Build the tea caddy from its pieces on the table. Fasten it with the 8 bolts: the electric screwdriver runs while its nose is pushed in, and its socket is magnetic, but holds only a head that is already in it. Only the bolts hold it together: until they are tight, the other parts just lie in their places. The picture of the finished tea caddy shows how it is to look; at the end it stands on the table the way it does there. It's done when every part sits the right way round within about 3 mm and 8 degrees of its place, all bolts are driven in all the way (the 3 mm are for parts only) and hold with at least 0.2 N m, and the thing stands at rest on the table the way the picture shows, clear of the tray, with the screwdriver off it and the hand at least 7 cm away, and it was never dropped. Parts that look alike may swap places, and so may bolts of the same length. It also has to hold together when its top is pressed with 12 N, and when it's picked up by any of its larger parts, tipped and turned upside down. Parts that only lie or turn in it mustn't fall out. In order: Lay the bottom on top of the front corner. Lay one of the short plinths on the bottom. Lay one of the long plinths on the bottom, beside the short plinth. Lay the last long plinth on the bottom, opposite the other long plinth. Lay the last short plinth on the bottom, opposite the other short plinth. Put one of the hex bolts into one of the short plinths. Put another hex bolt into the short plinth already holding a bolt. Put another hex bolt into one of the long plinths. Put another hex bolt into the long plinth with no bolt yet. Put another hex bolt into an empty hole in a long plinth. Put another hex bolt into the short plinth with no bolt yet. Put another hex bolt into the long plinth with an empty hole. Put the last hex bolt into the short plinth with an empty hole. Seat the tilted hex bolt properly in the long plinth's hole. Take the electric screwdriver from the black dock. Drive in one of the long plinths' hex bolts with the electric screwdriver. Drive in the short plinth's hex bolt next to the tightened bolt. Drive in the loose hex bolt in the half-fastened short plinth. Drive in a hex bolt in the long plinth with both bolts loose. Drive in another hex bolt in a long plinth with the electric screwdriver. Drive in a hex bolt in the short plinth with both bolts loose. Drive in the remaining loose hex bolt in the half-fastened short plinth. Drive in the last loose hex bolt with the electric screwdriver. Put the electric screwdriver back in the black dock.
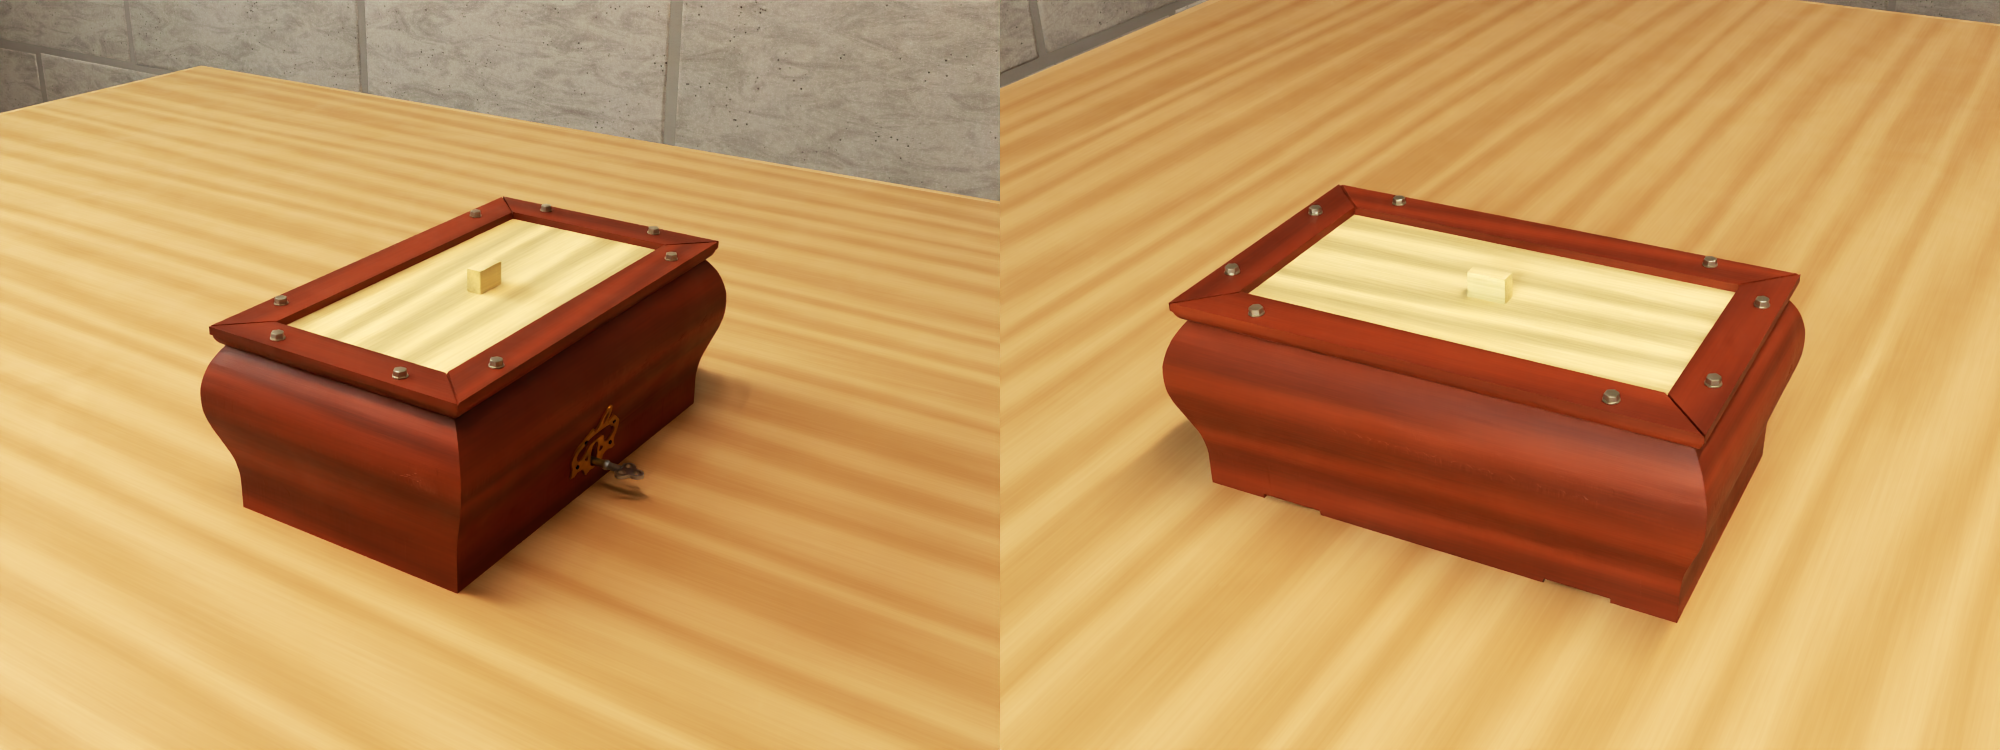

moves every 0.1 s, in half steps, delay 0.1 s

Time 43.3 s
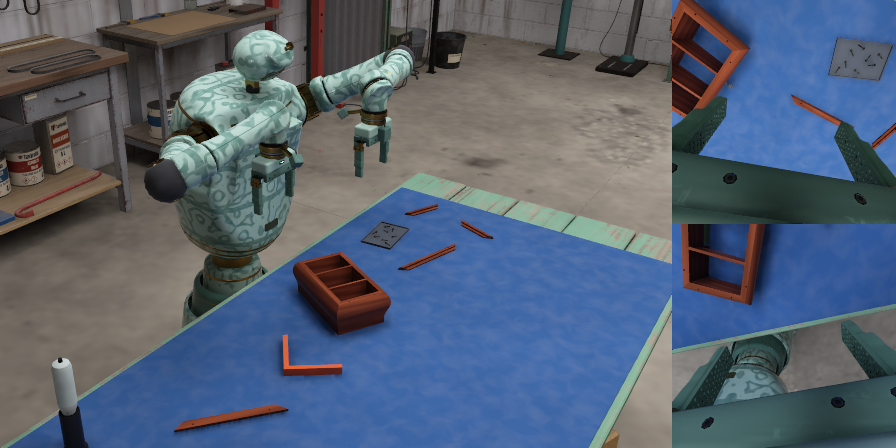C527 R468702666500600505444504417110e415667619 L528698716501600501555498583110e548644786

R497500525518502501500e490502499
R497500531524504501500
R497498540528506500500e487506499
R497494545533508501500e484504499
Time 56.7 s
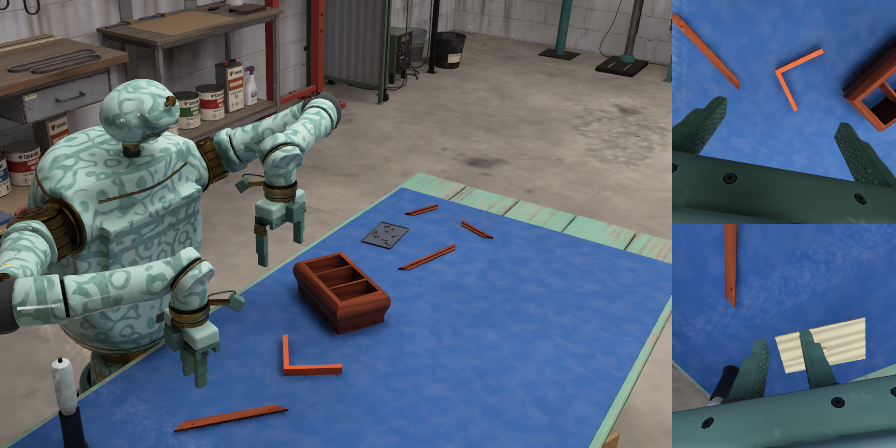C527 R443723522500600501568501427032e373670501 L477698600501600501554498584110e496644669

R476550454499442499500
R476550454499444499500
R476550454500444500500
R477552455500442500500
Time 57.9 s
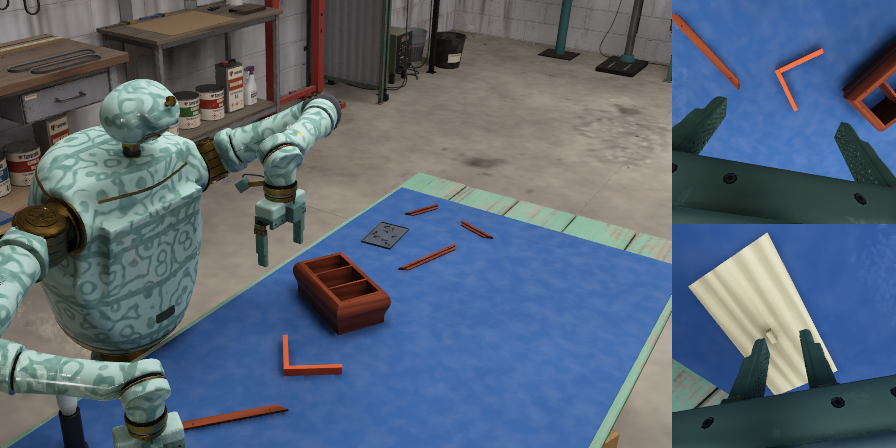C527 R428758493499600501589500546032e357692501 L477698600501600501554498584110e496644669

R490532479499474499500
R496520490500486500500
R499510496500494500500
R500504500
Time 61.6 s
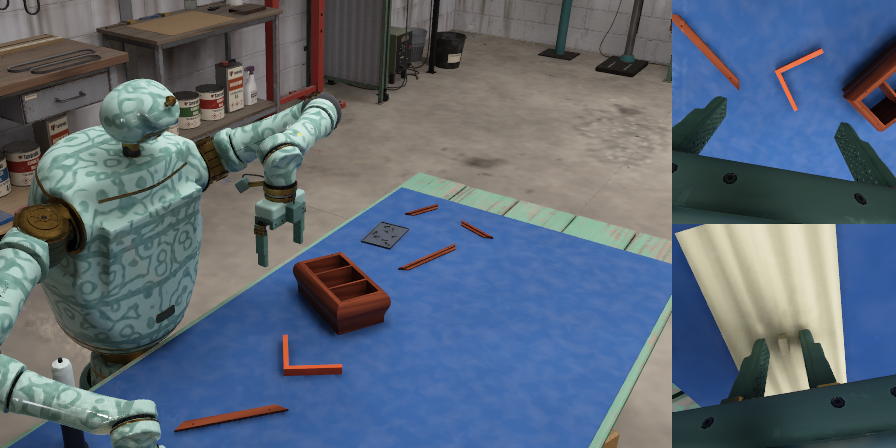C527 R426772488500600500576500565032e357697502 L477698600501600502554498584110e495644669

hold
R500498500
hold
hold
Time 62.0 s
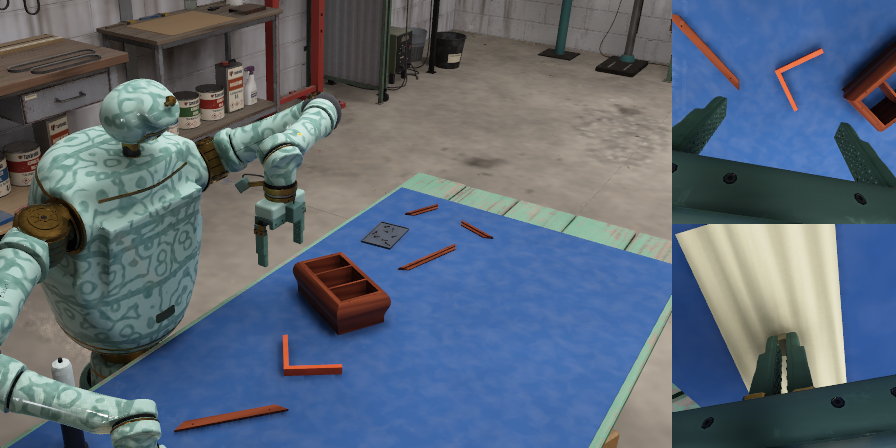C527 R426772488500600500576500565007e357697502 L477698600501600501554498584110e495644669

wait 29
R499494501
R499484501
R500468500
R500452500
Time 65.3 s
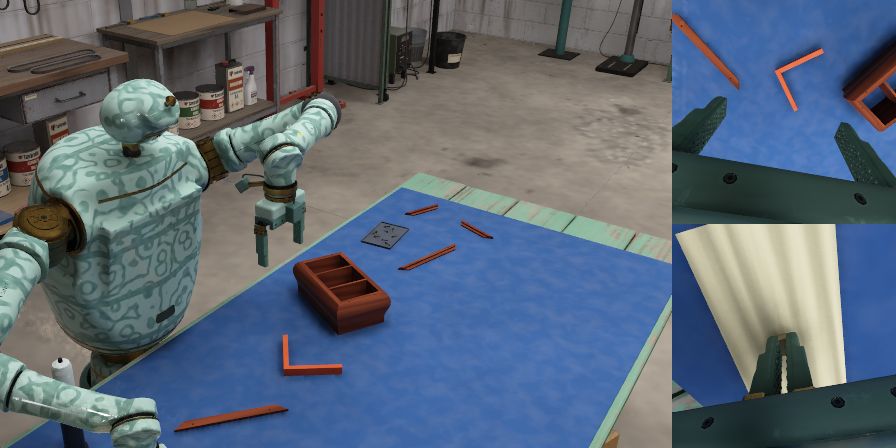C527 R426770488500600500576500565007e356696502 L477698600501600502554498584110e495644669

R499452501
R499460501
R499474501
R500484500
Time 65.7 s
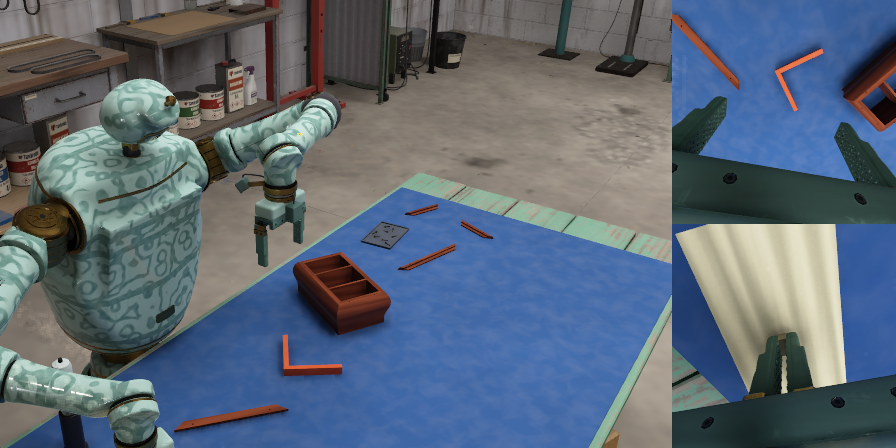C527 R426761488500600500576500565007e355693501 L477698600501600501554498584110e495644669

hold
hold
hold
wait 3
B500501500
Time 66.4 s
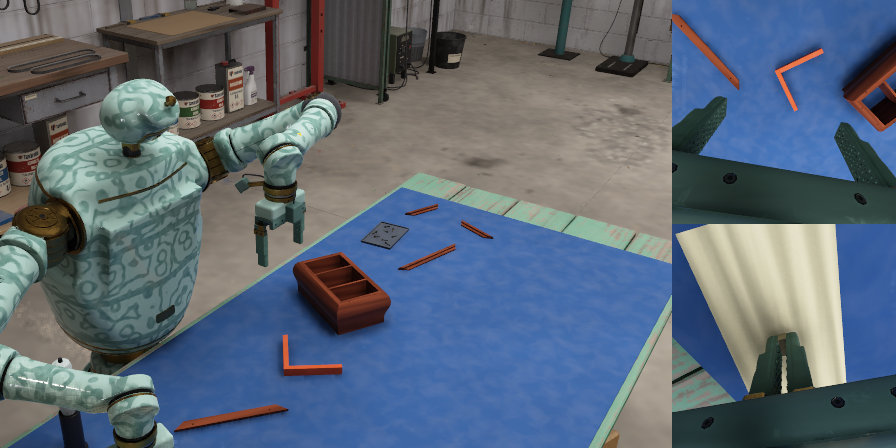C527 R426759488500600500576500565007e355692501 L477698600501600501554498584110e495644669

B500505500
B499512500
B498520500
B498528500
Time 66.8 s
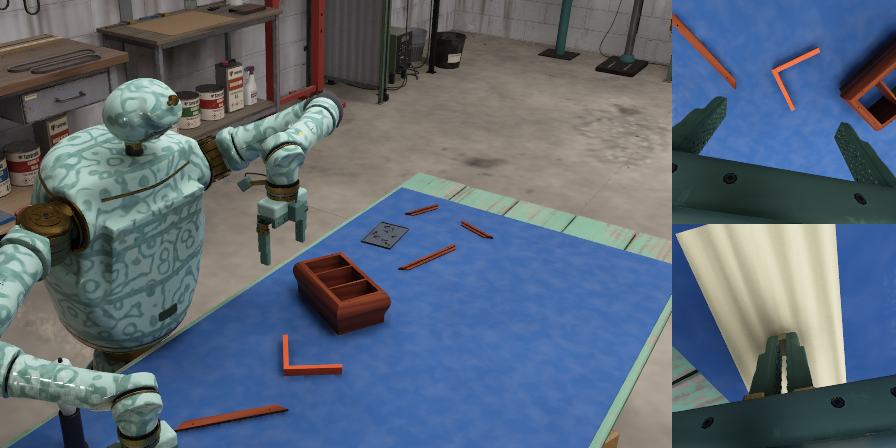C527 R427760491500600500576500565007e356692503 L478698602501600502554498584110e497644672

B497536500
B496542500
B496548499
B496553499
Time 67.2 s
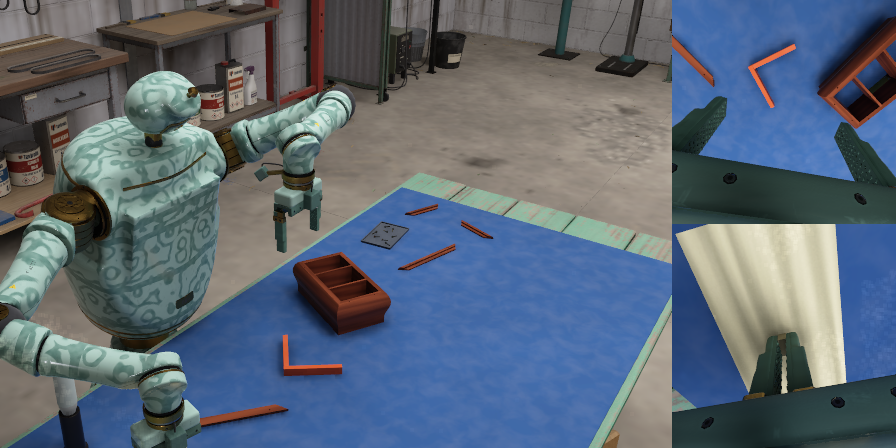C527 R435759506500600500576500565007e363692517 L486698617501600502554498584110e504644685

B496556500
B495560500
B495562500
R499498501 B495565500
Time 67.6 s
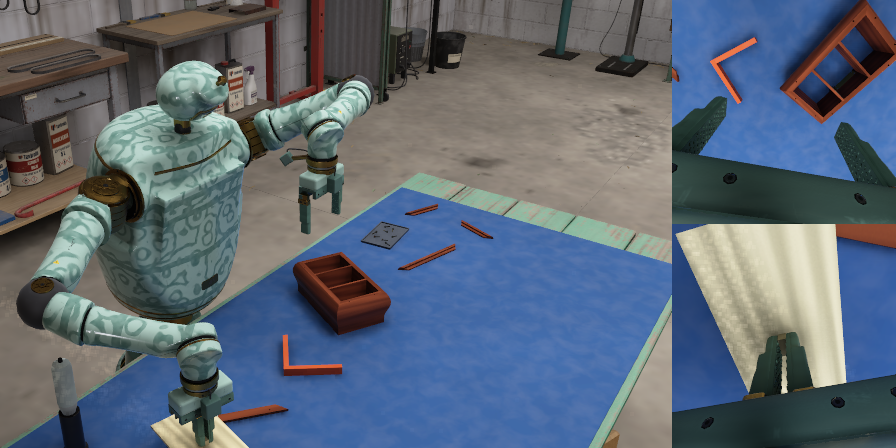C527 R447760528500600500576500565007e375692538 L498698639501600502554498584110e516644706

B495564500
B494564499
B495562499
B495559500
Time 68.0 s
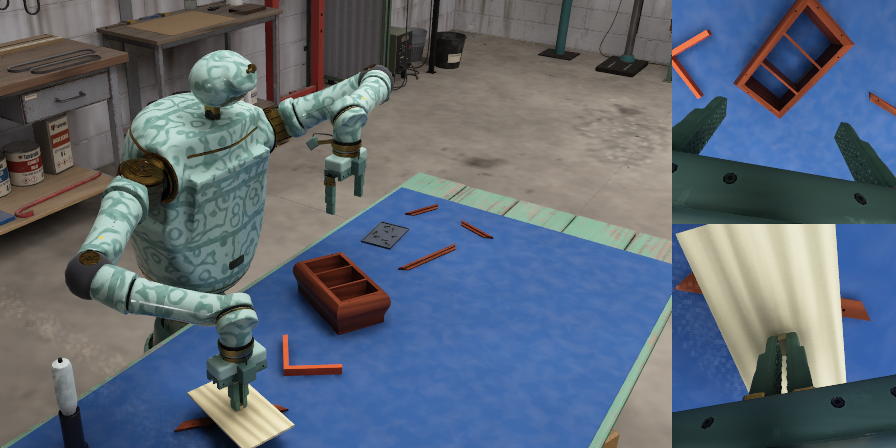C527 R460759553500600500576500565007e388692563 L512698665501600501555498584110e529644731

B495556500
B496551500
B497546500
B497538500
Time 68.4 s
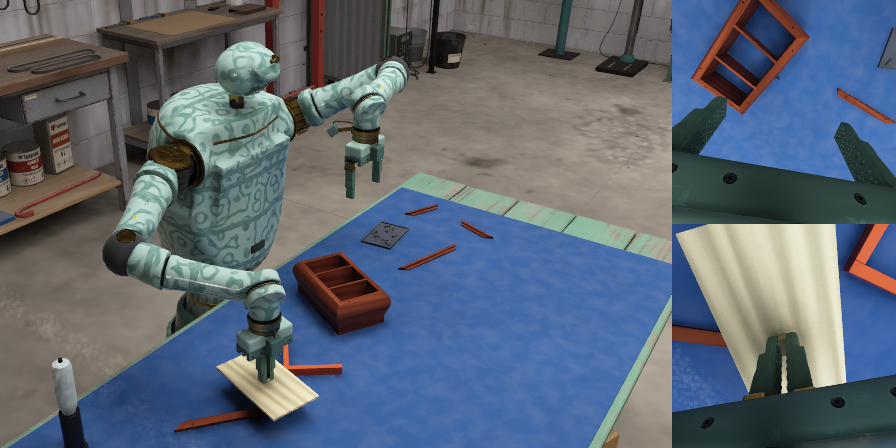C527 R472759574500600500576500565007e400692585 L523698686501600501555499584110e541644753

B497533500
B498525500
B499517500
B499509500
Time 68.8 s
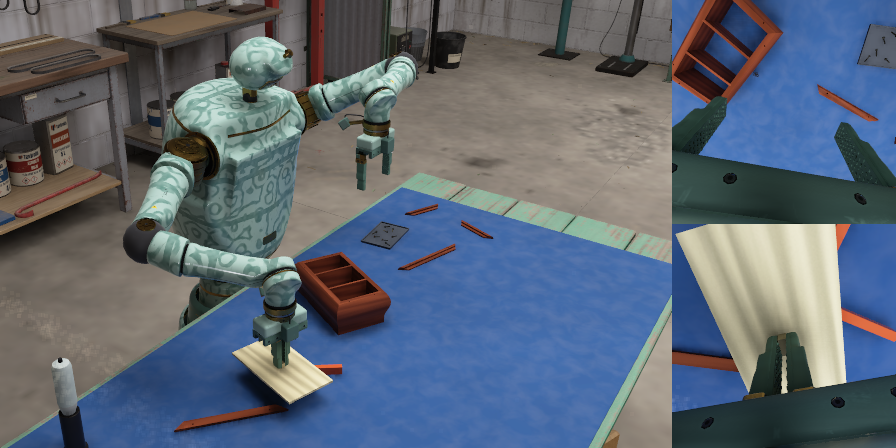C527 R478759586500600500576500564007e407692598 L529698697501600501555499584110e548644766

hold
hold
hold
hold
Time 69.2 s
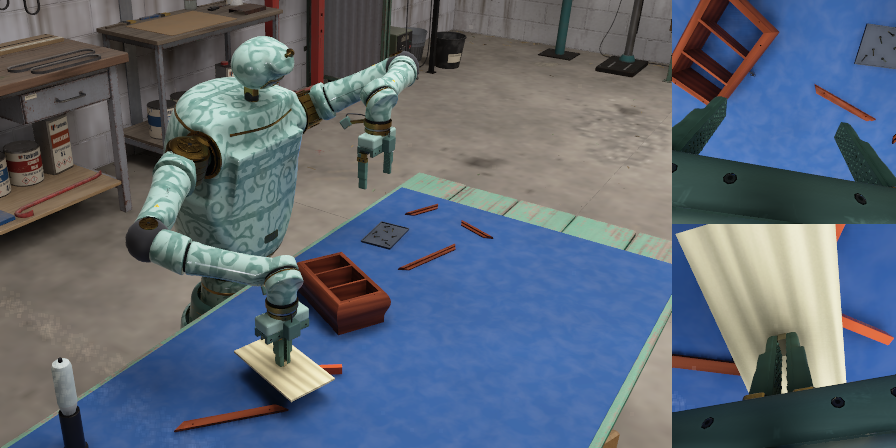C527 R479759587500600500576500564007e408692600 L530698698501600501555498584110e549644768

hold
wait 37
L499498501500500500460
R501490507 L504500507500500500460
R506478517 L513502513500502500460
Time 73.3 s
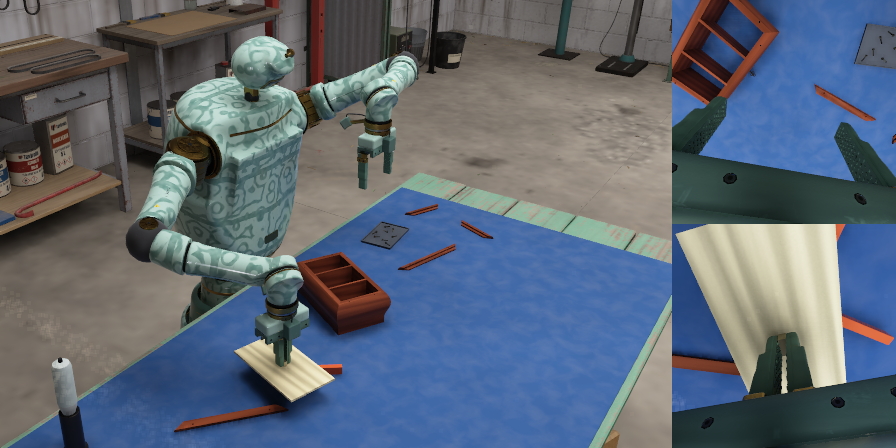C527 R479759587500600500576500564007e408692600 L530698698501600502555498584110e549644768

R513456535500504500500 L526508525500504500500
R520436551 L541516538500506500460
R526432565500504500500 L556528549500506500463
R530438578501506501500 L564540558500506500500
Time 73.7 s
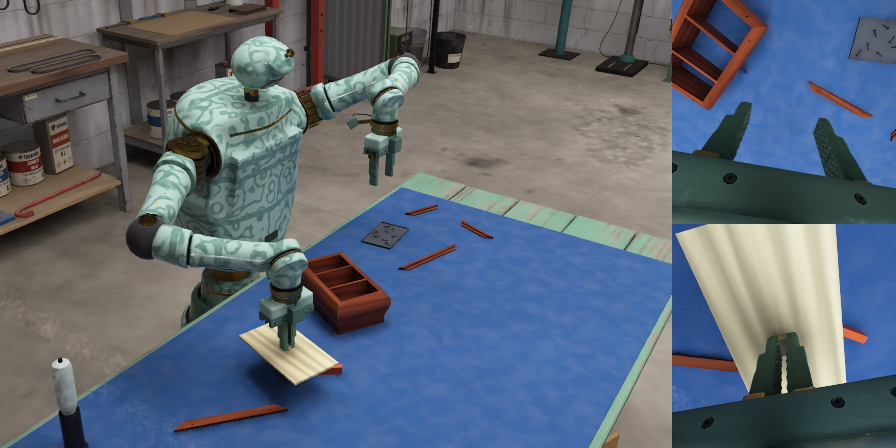C527 R481751594500600500578500563007e408689599 L535700703501600501557498582064e551647773

R532452585501506501500 L568548559500508500500
R533468586501506501500 L567554557500508500500
R533482589500506500500 L570558557501508499500
R533492589500506500500 L571556559500508497500
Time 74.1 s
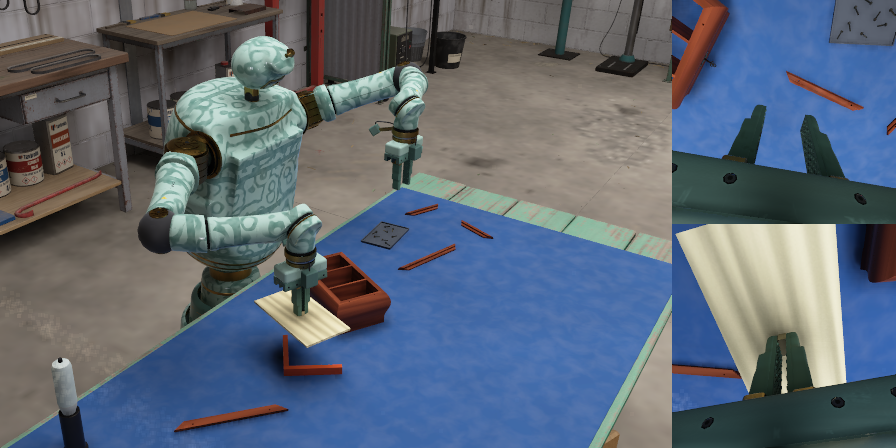C527 R488740611500600500580500559007e416686599 L550710715500600501562499579037e555658787

R533496589500506500500 L571552559499508499500
R532498587501506501500 L570552557500510500500
R532500585501506499500 L570554557501510499500
R533500583501506499500 L571556559501508499500
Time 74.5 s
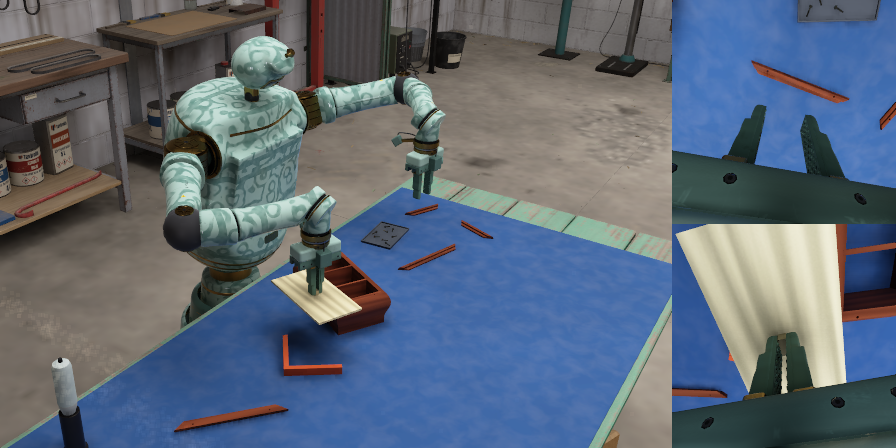C527 R496739630499600499583501556007e429685600 L566723728500600501567499574037e555669799

R533498583500506500500 L573556557499508499500
R533498586500506500500 L573556557499508499500
R530500586500506500500 L570558557501508499500
R529502582501506499500 L567556557501508499500
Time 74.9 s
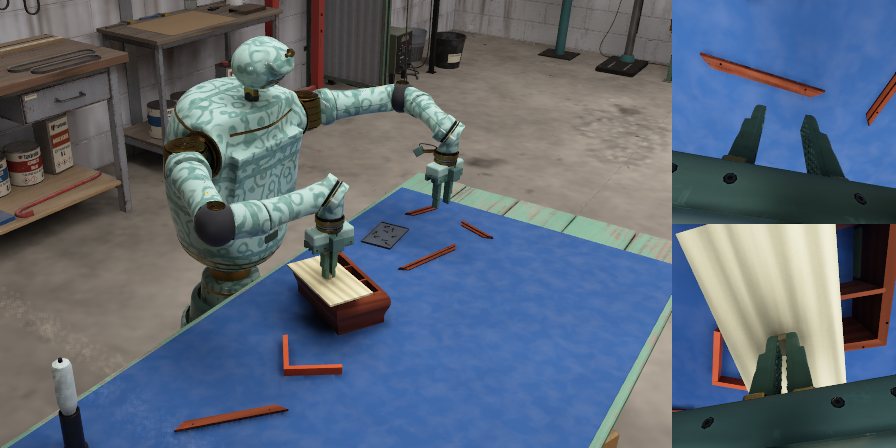C527 R503740649500600499586501551007e445684605 L582735741500600501572500570037e553677807

R526508571501506499500 L565556559499508499500
R519518558 L568556562499508499500
R510526538 L570554557500508497500
R506530520500502500500 L568552553500508497500
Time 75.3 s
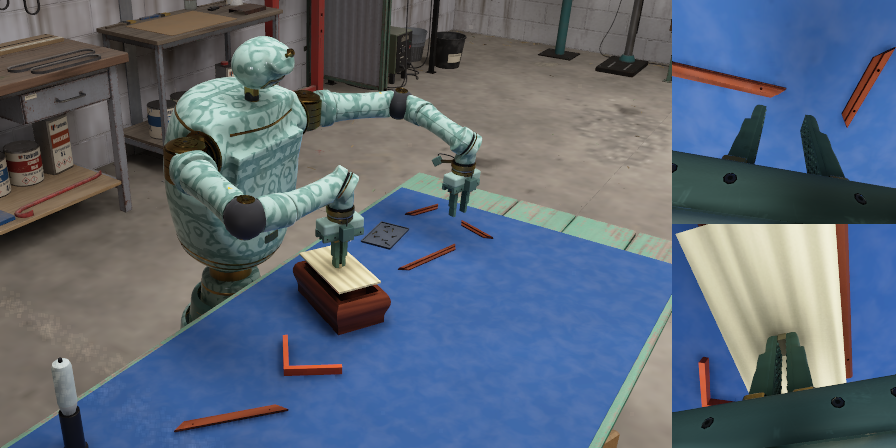C527 R509742664500600499588501548007e458684612 L596748754499600501576500565037e552684809

R503524508 L564550549499508499500
R500516503 L565552550499508499500
L555546543500506497500
L543538531500504497500
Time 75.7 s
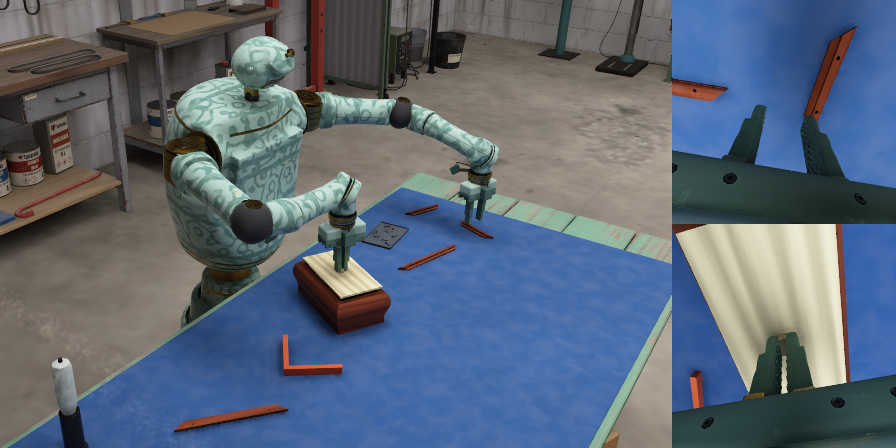C527 R510747667500600499588501547007e460688614 L611760766498600501580500560037e553690805

R500498500 L527526518
L511514506
L504506499
hold
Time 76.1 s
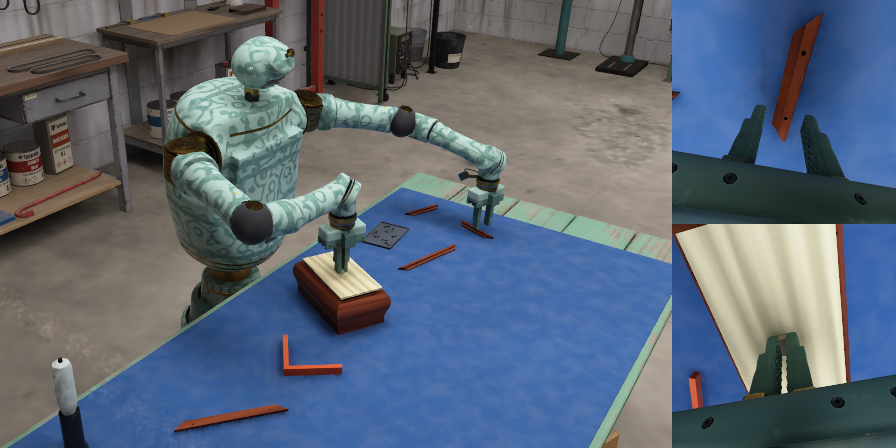C527 R510748667500600499588501547007e460688614 L617767771499600501581500559037e554694800

hold
L499498499
hold
hold
hold
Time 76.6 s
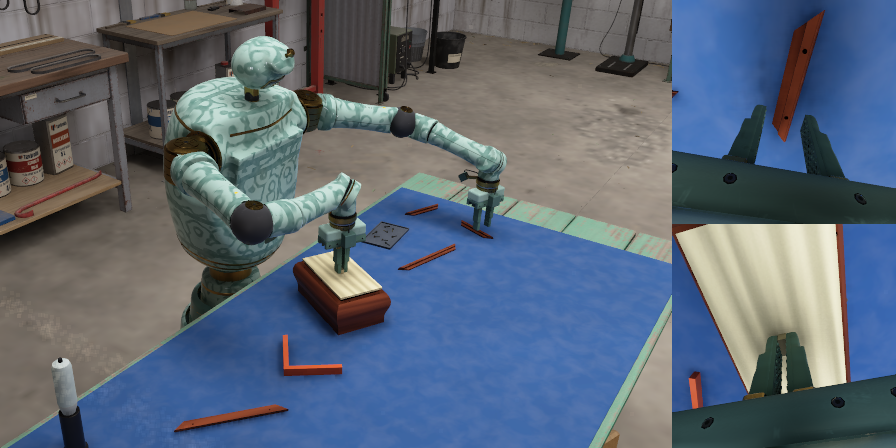C527 R510748667500600499588501547007e460688614 L617767771500600501581500559037e554694799

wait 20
R497500500501500499507 L500502500
R497502500 L501510501499502499500
R497504500 L503518500
R497504500 L501524501
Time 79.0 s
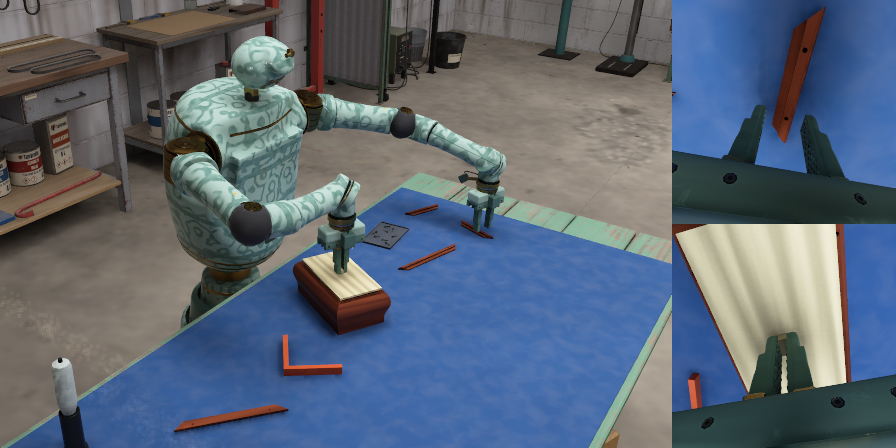C527 R510748667500600500588500547007e460689614 L618769771500600501581500558037e554695799

R499504499 L500522500
R500504500 L499514501
R499504501 L499508501
hold
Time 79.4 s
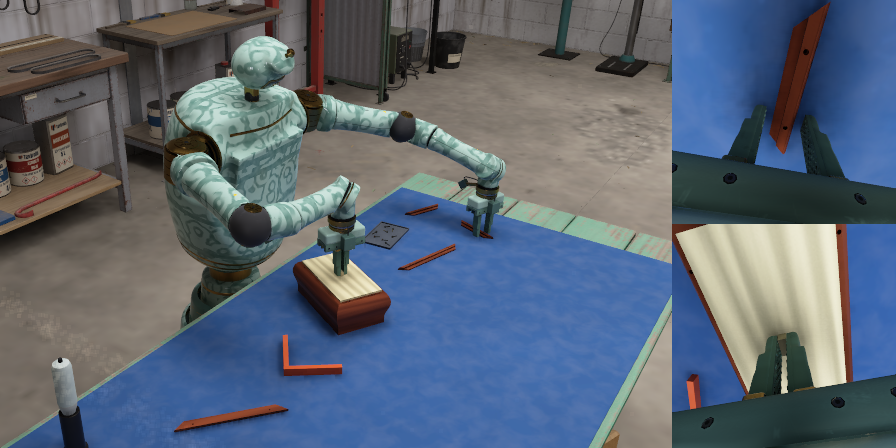C527 R510749667500600500588500547007e459690614 L618773771500600501581500558037e554697797

hold
R500498500
L500498500500500500497
hold
L499498499500500500497
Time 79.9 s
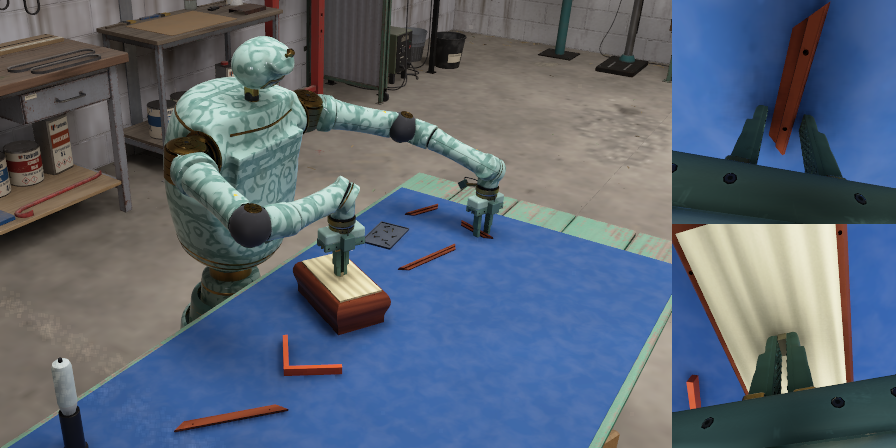C527 R510750667500600500588500547007e459690614 L618773771500600501582499558034e554697797

hold
L499498501500500500497
hold
L500500500499500499497
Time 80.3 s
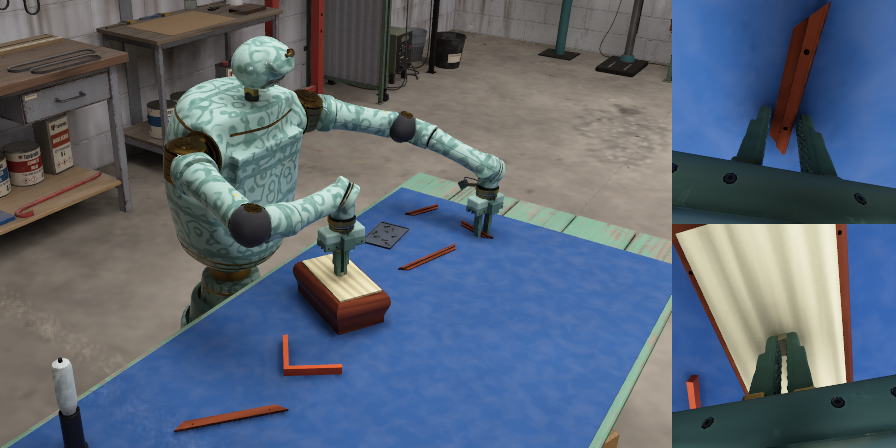C527 R510750667500600500588500547007e459690614 L618773771500600501582500558028e554697797

hold
L499498501500500500497
hold
L500498500500500500497
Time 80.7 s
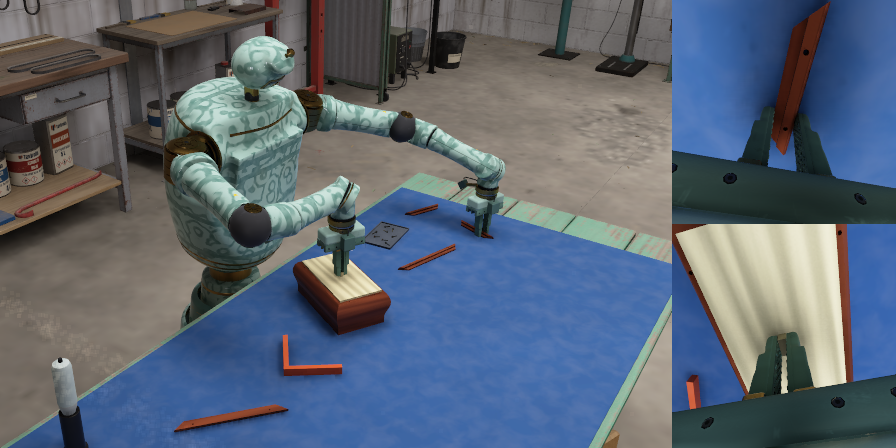C527 R510750667500600500588500547007e459690614 L618773771500600500581499558021e554697798

hold
L499500499500500500497
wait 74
R500500500500500500515 L499498501500500500492
R500500500500500500512
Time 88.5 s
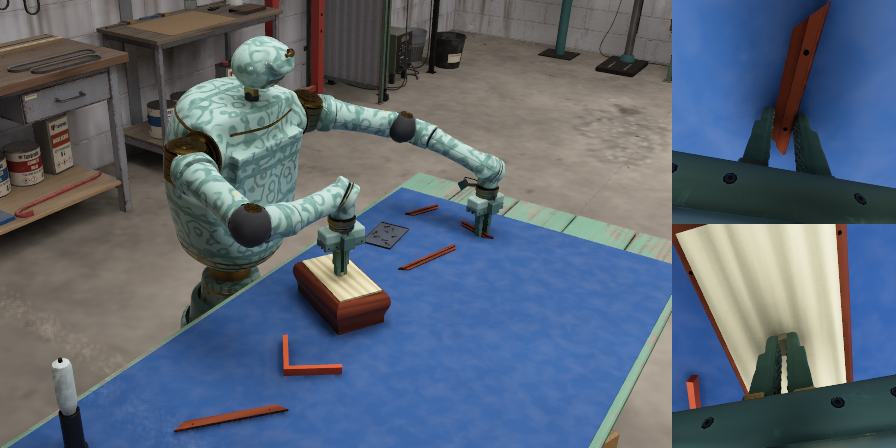C527 R510750667500600500588500547007e459690614 L618773771500600501581499558021e554697797

hold
R497498500
R497492500 L499494499
R499482501 L499484499
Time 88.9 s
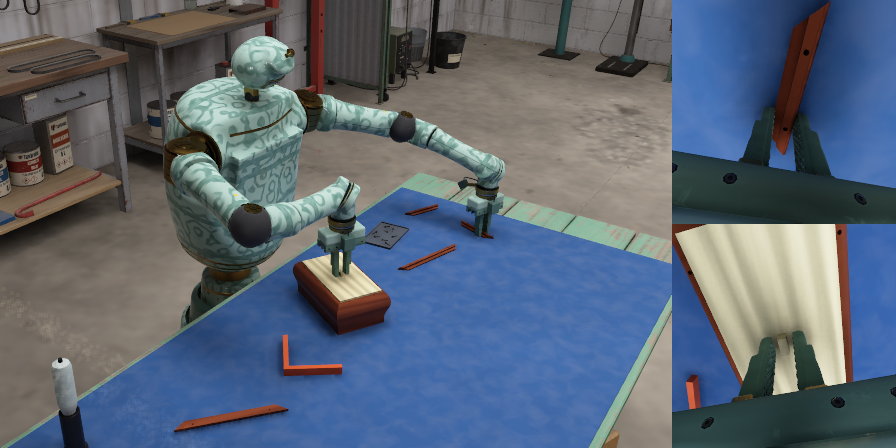C527 R510750667500600500588500547019e459690614 L618773771500600501581499558020e554697797

R499466501503500500500 L497464497
R497444500504502501500 L490442490496502501500
R496426499511508503517 L476426476490504507500e497462528
R496418501520516506500 L457420461483508511500
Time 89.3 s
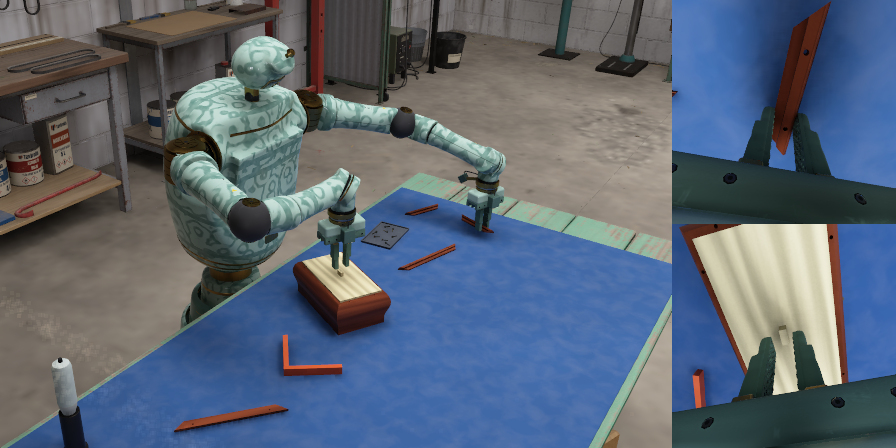C527 R509742667500600502588499547019e459685613 L617766770500600499582500557020e554694801

R496424501530522507500 L444420448480512514500
R496434501535524507500 L435420441476512516500
R497448500538526510500 L432422438473512516500
R494462500540528511500 L434424435473514516500
